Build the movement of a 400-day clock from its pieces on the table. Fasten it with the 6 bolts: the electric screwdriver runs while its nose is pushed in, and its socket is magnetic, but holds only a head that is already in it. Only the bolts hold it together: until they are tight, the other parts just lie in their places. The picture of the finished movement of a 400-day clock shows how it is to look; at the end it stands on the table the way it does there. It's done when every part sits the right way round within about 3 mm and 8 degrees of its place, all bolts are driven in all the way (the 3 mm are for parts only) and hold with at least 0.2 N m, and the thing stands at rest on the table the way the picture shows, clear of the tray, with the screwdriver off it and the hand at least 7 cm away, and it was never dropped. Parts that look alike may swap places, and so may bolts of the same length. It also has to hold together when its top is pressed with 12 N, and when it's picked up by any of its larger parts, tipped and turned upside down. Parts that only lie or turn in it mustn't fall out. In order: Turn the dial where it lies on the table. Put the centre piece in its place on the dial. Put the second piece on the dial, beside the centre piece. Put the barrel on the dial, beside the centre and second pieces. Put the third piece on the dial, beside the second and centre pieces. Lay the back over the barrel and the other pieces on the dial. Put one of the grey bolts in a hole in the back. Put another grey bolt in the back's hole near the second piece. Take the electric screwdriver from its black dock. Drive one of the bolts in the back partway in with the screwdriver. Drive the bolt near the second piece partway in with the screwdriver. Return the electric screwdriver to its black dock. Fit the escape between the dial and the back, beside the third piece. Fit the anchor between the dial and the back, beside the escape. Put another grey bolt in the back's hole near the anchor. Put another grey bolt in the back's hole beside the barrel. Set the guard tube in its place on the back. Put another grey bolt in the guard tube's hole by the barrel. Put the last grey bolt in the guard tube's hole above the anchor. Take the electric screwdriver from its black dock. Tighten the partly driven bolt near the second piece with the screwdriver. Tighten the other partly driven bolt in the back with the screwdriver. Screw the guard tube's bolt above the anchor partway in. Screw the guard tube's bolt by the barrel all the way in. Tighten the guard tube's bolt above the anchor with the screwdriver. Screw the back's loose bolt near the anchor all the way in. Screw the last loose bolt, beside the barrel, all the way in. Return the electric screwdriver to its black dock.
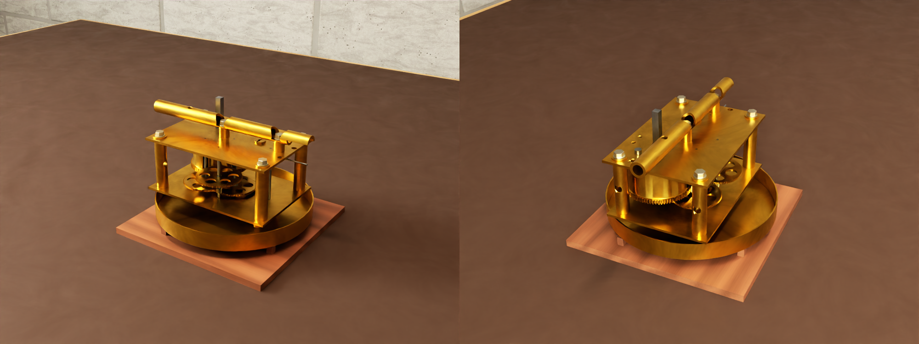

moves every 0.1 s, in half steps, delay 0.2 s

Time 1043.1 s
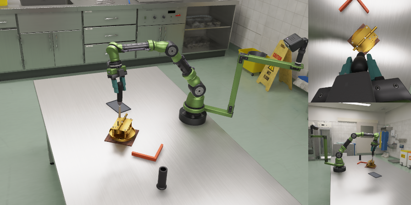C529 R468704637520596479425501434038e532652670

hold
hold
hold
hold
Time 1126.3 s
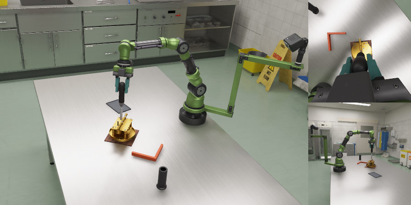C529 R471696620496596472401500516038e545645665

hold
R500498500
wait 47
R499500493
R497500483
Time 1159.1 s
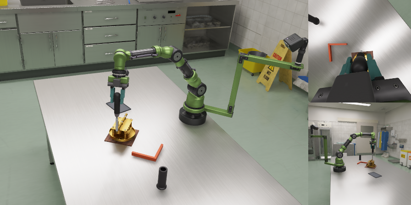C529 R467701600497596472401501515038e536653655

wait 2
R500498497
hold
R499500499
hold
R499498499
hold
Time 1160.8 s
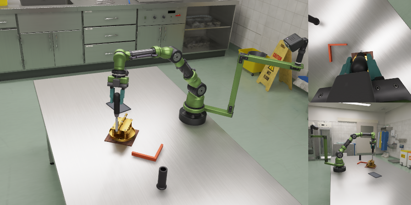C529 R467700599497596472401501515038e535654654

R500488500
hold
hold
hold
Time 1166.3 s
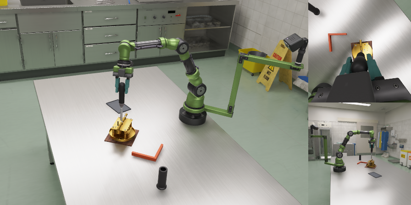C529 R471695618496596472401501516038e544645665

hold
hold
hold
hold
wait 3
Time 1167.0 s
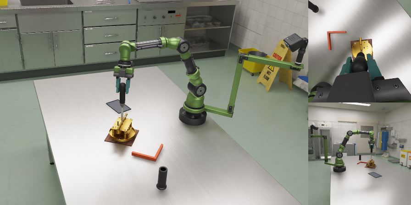C529 R472697620497596472401501516038e546644666

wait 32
R500502500
R500504500501500501500
R500506500
R501506499
hold
R500500500
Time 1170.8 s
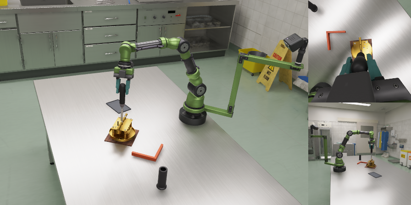C529 R472698620496596472401500516038e546644666

hold
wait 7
R501498499
hold
R501498499
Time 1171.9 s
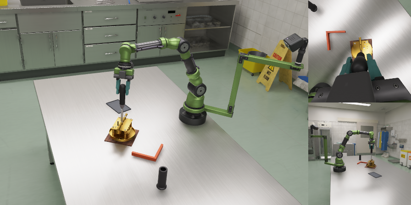C529 R472699620496596472401500516038e546644666

hold
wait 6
R500502500
R500502500500494500500
R501502499500480500500
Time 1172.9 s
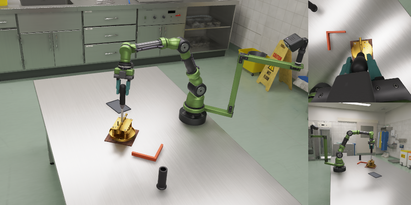C529 R472699620496596472401500516038e546644666

R501500499499470499500
R500500500499468499500
R501500501499468501500
R501500501499468501500
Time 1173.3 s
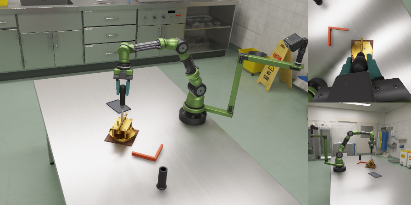C529 R472700619501596472400501500038e544645666

R501500501500468500500
R501500501500466500500
R500500503500466500500
R500500503500468500500
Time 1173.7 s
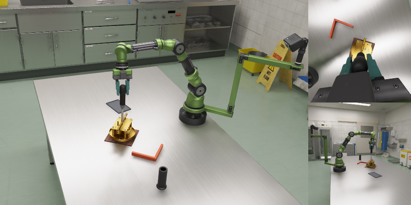C529 R473700620508596473403501475038e540647666

R500500503500468500500
R499498501500468500500
R500498500500468500500
R501500501500468500500
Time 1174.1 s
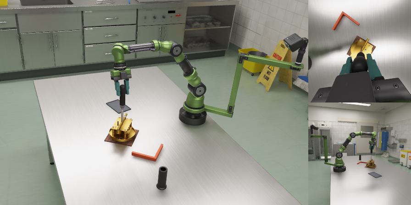C529 R473700620514596476413501452038e536650665

R501500501500474500500
R500500500
hold
R500500500499500501500
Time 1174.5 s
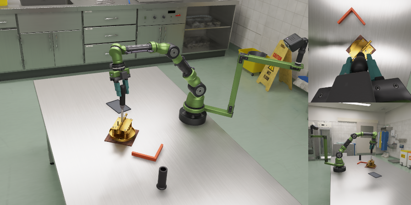C529 R473700620519596479424501434038e532652664

hold
R500500500500500500500
hold
hold
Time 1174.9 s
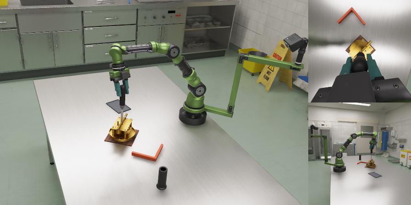C529 R473700620519596479425500434038e533652664

hold
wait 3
R499500501
hold
R500502500
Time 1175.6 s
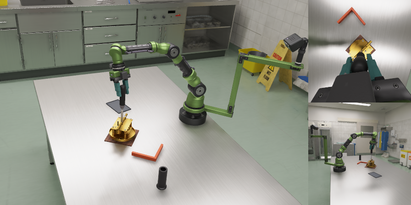C529 R473700620519596479425500434038e533652664

hold
hold
hold
hold
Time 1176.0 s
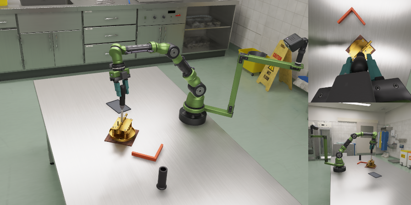C529 R473700620519596479425500434038e532652664

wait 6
R500502497
hold
hold
hold
hold
R501502501
hold
R501500504
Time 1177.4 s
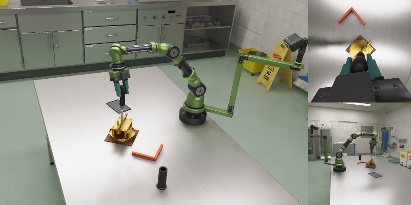C529 R473700620519596480425501434038e532652664

hold
R500500503
R499500501
hold
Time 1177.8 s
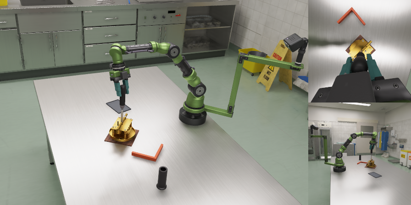C529 R473700621518596479425500434038e533652665

hold
R500500500
R499500499
hold
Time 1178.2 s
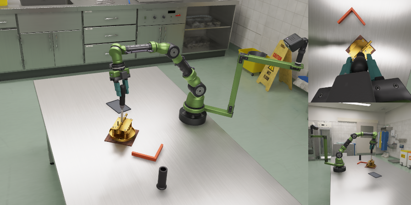C529 R473700621519596478425500434038e532652665

R500500500
R503500500
hold
hold
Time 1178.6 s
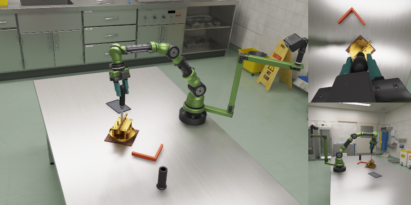C529 R473700621519596479425500434038e532652664

R501502501
hold
hold
hold
hold
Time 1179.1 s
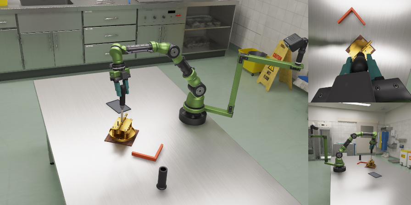C529 R473700621518596479425500434038e533652665

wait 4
R499500499
R499498496
hold
R503498497
hold
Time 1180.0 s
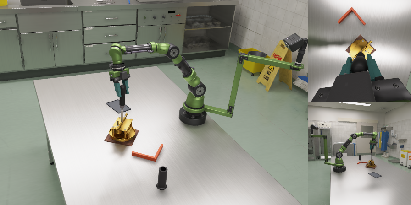C529 R473700620519596480425501434038e532652664

R504500499
R504500501
R503500503
R500500503
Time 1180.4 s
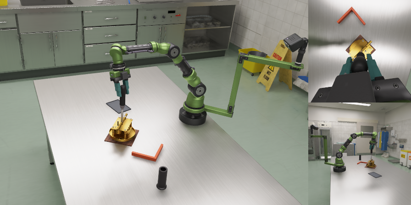C529 R473700620518596480425500434038e533652664

R500500503
R499500504
R497500503
R496500501
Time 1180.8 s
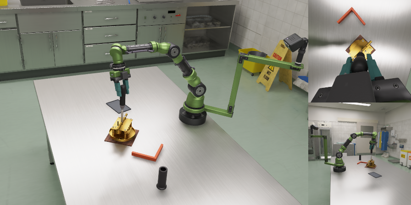C529 R473700621518596479425500434038e533652665

R494500500
R496500499
R497500497
R501500499
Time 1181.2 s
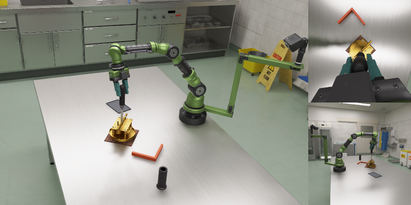C529 R472700621520596479425501434038e532653664

R503500500
R501502501
hold
hold
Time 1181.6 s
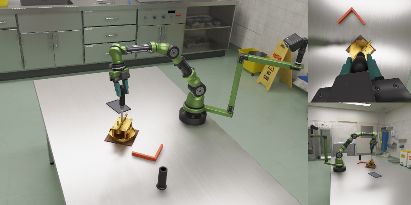C529 R473700620519596479425501434038e532652664

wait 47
R500504500
R500506500
R499506499
R499506499
R500508500
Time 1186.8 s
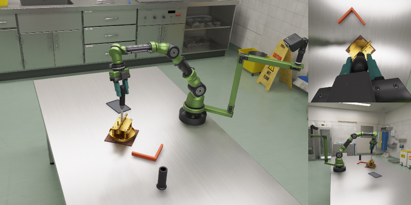C529 R473700621519596479425500434038e532652664

hold
hold
R500508500
hold
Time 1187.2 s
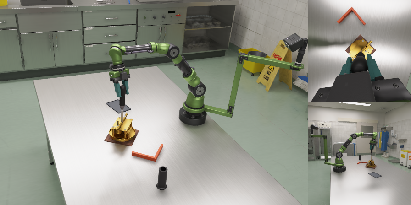C529 R473701621519596479425501434038e532652664

R500510500
R500512500
R500512500
R500512500
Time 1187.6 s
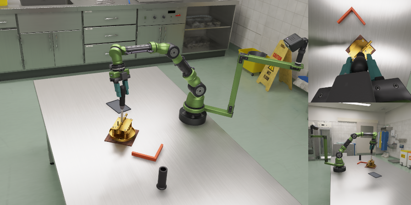C529 R473701621519596479425500434038e532652664

hold
hold
hold
hold
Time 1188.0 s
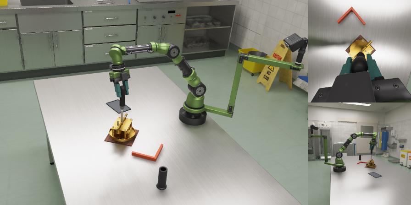C529 R473701621519596479425500434038e533652664

hold
hold
hold
hold
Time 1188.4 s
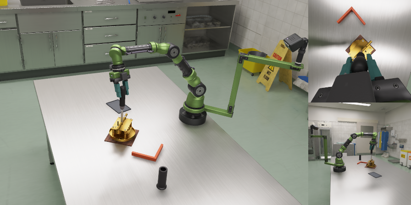C529 R473702621519596479425500434038e533652664

hold
hold
hold
hold
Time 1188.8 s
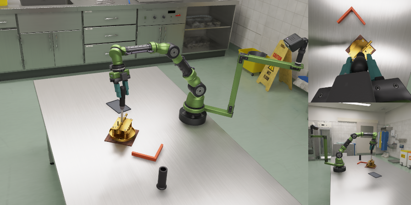C529 R473702621519596479425500434038e533652664

hold
hold
hold
hold
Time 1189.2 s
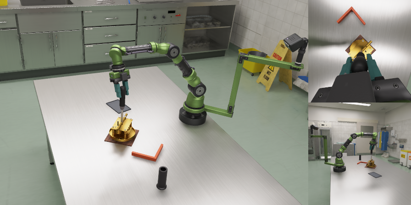C529 R473702621519596479425500434038e533652664

hold
hold
hold
hold
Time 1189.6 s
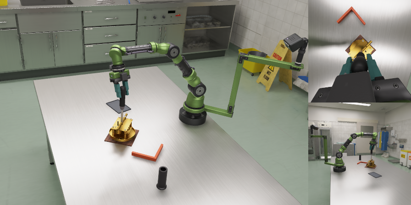C529 R473702621519596479425500434038e533652664

hold
hold
hold
hold
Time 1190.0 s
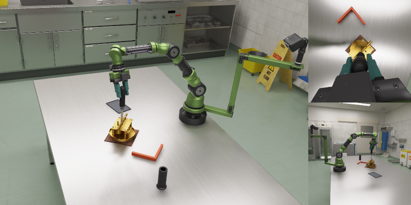C529 R473702621519596479425500434038e533652665

hold
hold
hold
hold
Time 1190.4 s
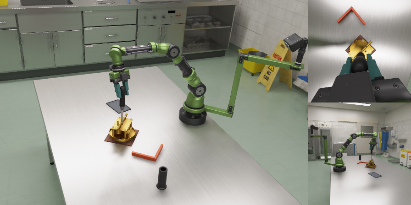C529 R473702621519596479425500434038e533652665

hold
hold
hold
hold
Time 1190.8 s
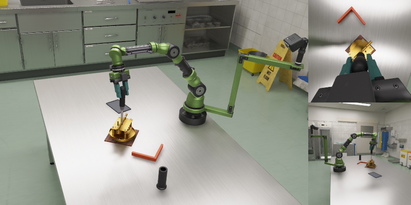C529 R473702621519596479425500434038e533652664

hold
hold
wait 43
R500504500
R499498499
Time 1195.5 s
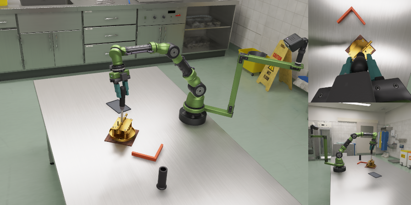C529 R473702621519596479425500434038e533652665

R499488499
R499478501
R503468511
R507474530
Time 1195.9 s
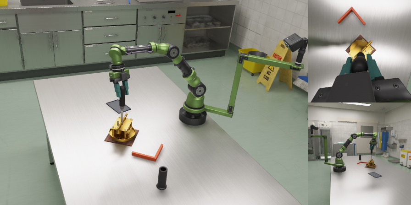C529 R472701620519596479425501434038e532653664

R511484545
R514490554
R511498551
R507508535
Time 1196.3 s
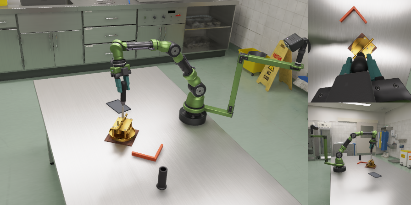C529 R474696626519596479425500434038e535650667

R504510516
R501504504
hold
hold
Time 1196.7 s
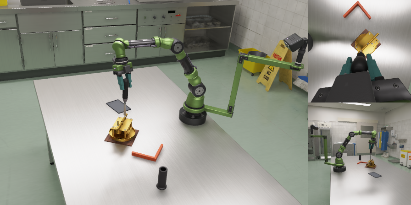C529 R476698634519596479425500434038e538647671

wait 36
R501500501
R501502501
R501502501
R500504500
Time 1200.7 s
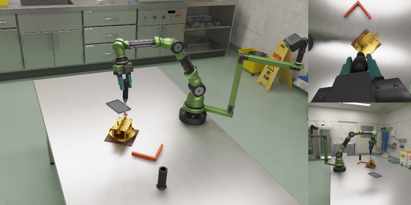C529 R476698634519596479425501434038e538647671

R500506500
hold
hold
hold
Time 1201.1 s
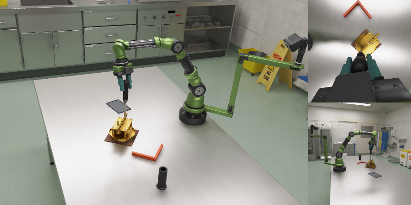C529 R476699634519596479425501434038e539647671

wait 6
R500502500
R501504501
R501504501
R499504501
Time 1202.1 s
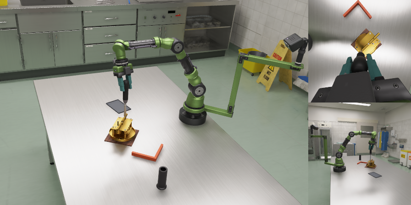C529 R476700634519596479425501434038e539647671

hold
R499506501
hold
R500508500
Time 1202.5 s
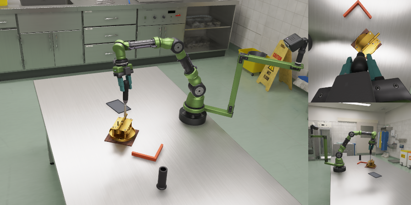C529 R476700634519596479425500434038e539647671

R500510500
R501510501
R501510501
R500510500
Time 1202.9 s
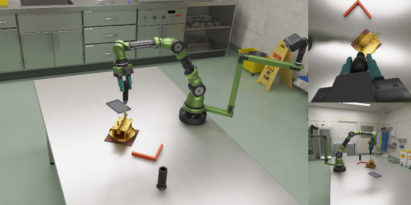C529 R476701634519596479425500434038e539647671

R500512500
R500512500
R500512500
hold
